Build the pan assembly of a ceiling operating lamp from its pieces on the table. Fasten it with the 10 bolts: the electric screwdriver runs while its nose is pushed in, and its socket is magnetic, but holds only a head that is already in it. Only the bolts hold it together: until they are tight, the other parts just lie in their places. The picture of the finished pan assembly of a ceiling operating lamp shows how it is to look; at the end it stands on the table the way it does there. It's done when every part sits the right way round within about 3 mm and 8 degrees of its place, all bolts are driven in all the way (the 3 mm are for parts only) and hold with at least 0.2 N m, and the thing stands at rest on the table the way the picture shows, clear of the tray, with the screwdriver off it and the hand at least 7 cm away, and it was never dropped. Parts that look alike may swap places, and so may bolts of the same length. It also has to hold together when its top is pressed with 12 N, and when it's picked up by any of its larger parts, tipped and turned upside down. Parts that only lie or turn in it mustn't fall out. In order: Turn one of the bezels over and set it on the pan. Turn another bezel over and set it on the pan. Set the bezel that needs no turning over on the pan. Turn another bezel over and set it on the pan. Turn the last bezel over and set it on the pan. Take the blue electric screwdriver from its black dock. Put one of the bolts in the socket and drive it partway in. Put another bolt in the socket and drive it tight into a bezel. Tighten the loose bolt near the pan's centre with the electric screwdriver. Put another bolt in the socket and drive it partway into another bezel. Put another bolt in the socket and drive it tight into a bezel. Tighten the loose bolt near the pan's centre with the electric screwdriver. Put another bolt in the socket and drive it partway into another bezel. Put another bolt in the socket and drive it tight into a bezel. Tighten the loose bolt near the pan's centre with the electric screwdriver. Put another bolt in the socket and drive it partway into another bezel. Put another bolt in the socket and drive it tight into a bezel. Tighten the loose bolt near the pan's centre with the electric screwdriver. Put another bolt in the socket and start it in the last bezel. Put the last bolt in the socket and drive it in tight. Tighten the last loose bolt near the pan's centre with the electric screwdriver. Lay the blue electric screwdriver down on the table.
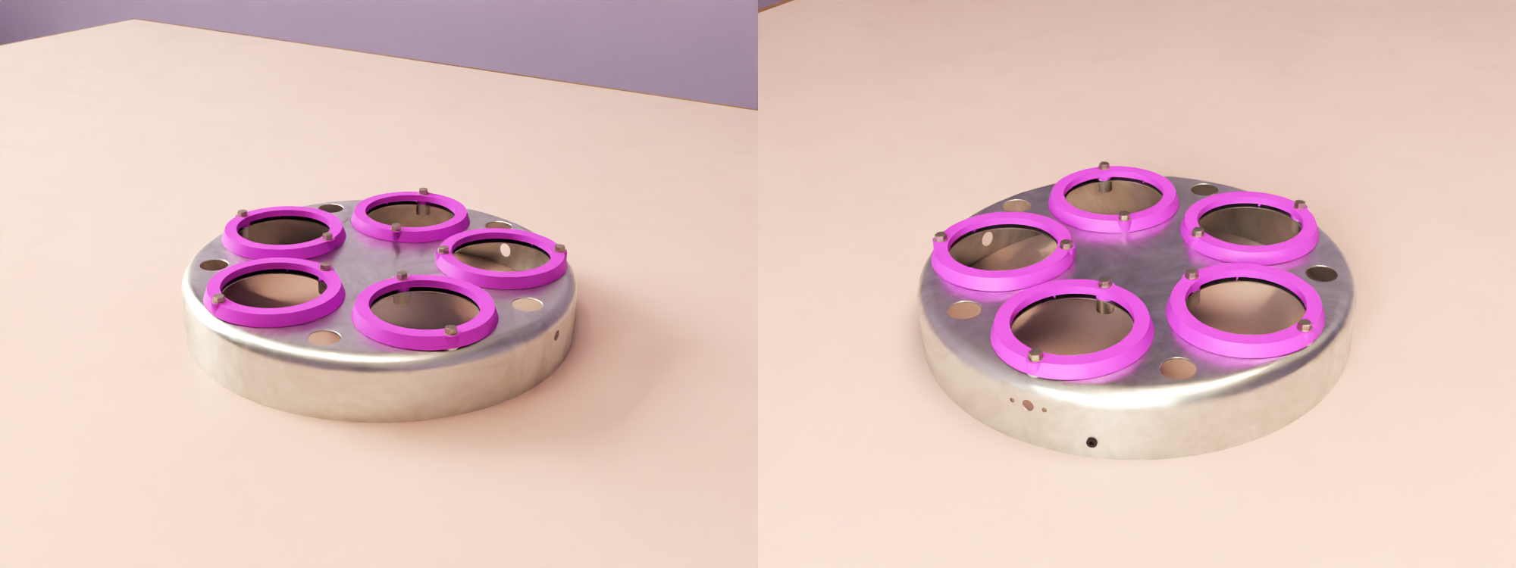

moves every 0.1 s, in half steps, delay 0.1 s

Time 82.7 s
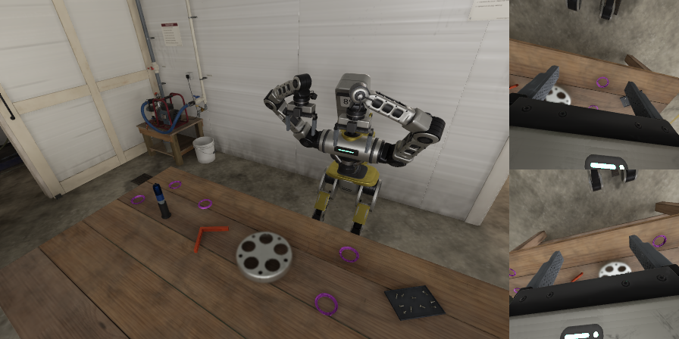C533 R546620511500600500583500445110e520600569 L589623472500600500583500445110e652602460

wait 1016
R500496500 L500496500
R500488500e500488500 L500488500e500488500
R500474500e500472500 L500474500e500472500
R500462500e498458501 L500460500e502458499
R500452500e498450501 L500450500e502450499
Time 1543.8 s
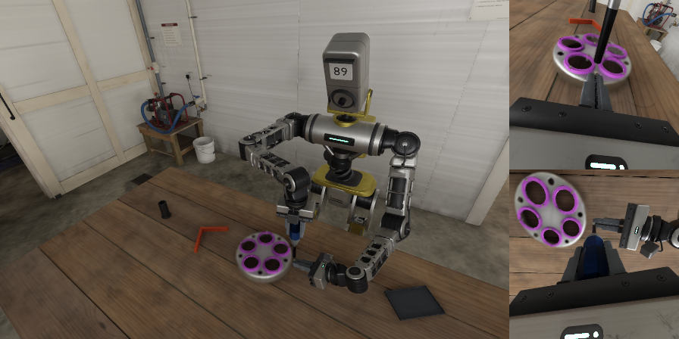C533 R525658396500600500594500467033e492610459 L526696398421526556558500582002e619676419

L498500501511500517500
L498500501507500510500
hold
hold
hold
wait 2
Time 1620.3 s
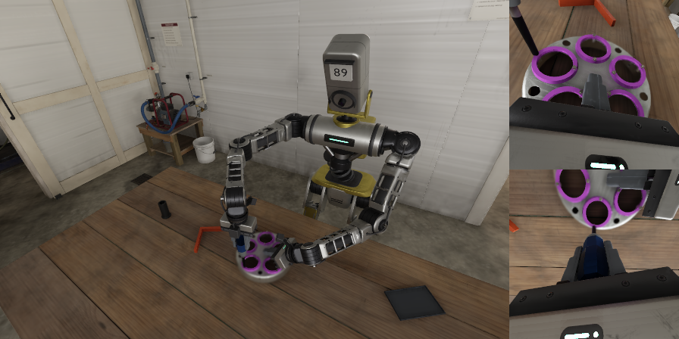C533 R480673399499600500594501467033e481617471 L499702416430551550558501581000e601673422

hold
R500508500
R500510500
hold
hold
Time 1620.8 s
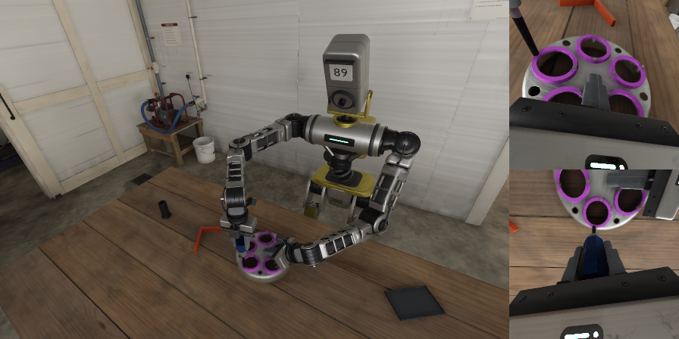C533 R480673399499600500594501467033e481617471 L499702416430551550558501581000e601673422

R499510498
hold
hold
R500510500
hold
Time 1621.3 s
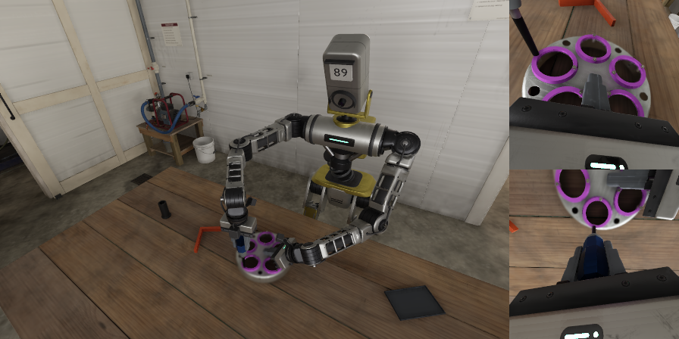C533 R480674399499600500594501467033e481617471 L499702416430551550558501581000e601673422

hold
hold
R500510500
hold
hold
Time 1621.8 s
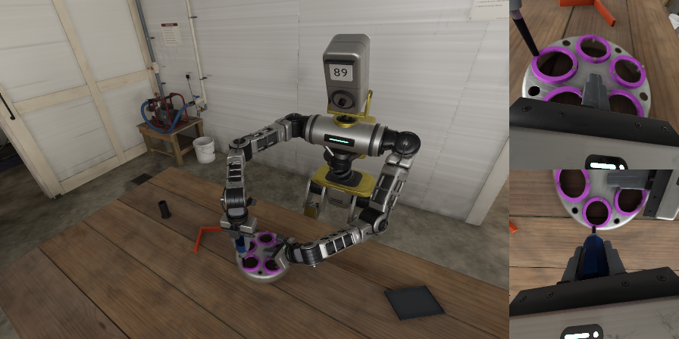C533 R480674399499600500594501467033e481617471 L499702416430551550558501581000e601673422

hold
hold
hold
hold
hold
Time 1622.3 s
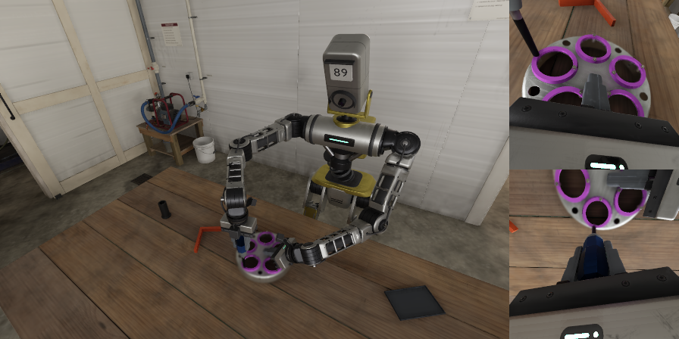C533 R480674399499600500594501467033e481617471 L499702416430551550558501581000e601673422

hold
hold
hold
hold
hold
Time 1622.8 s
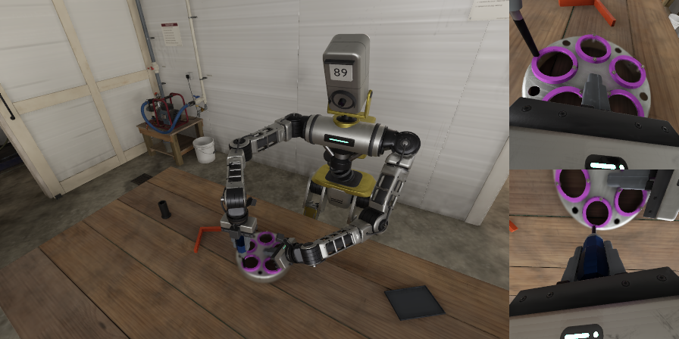C533 R480674399499600500595501468033e481617471 L499702416430551550558501581000e601673422

hold
hold
hold
hold
hold
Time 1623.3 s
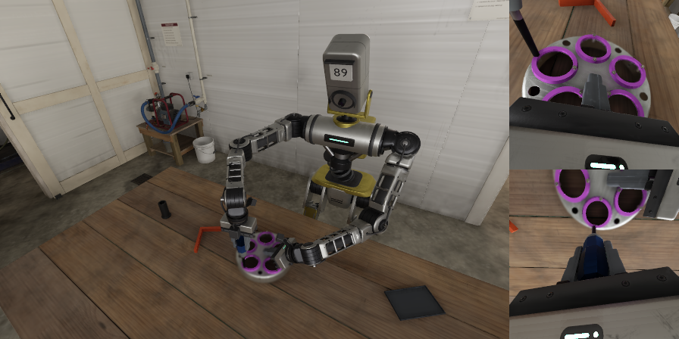C533 R480674399499600500594501467033e481617471 L499702416430551550558501581000e601673422

hold
hold
hold
hold
hold
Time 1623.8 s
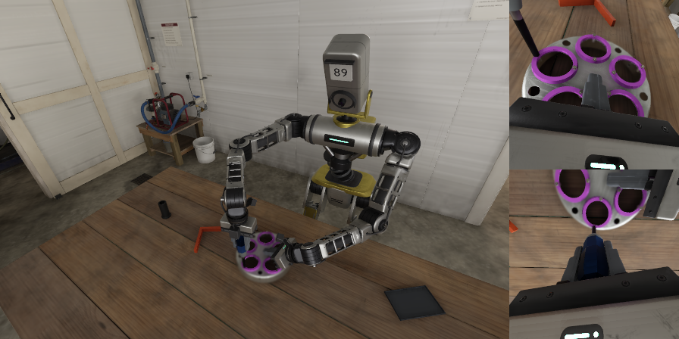C533 R480674399499600500594501467033e481617471 L499702416430551550558501581000e601673422

hold
hold
hold
hold
hold
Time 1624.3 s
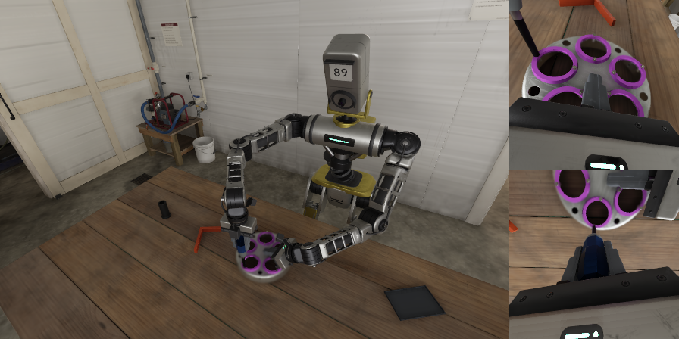C533 R480674399499600500594501467033e481617471 L499702416430551550558501581000e601673422

hold
hold
hold
hold
hold
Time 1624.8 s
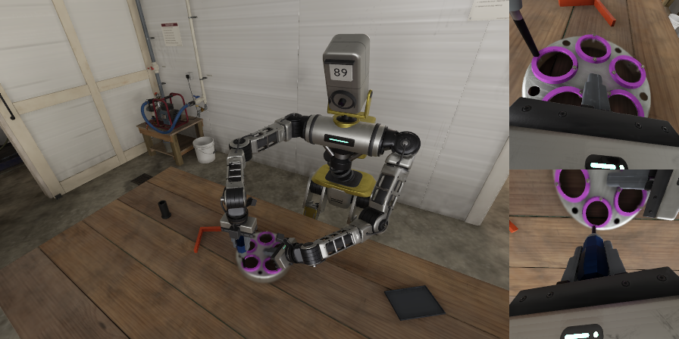C533 R480674399499600500594501467033e481617471 L499702416430551550558501581000e601673422

hold
hold
hold
hold
hold
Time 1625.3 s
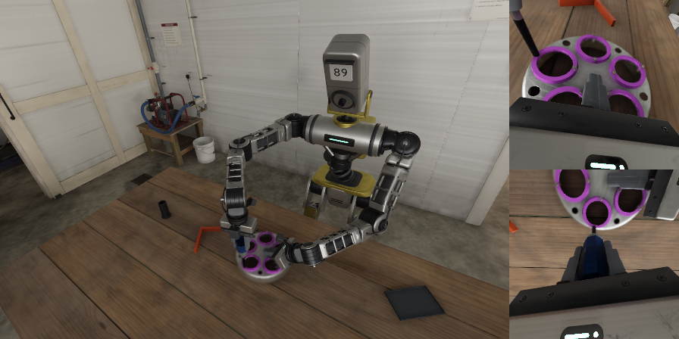C533 R480674399499600500594501467033e481617471 L499702416430551550558501581000e601673422

hold
hold
hold
hold
hold
